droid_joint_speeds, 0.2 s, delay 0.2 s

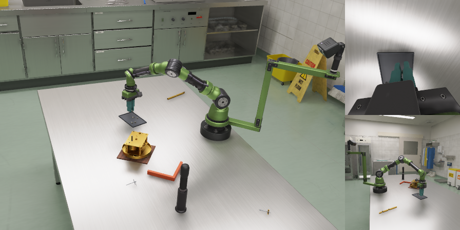R joints 57 53 -45 81 20 74 -21, 48 -503 43, 0 0 -100, -95 32 0, 9. Camera 1715 333 1079, -82 -28 -50, -36 93 7

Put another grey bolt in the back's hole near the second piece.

[-0.09, -0.11, -0.06, 0.04, -0.13, 0.09, 0.04, 0.92]
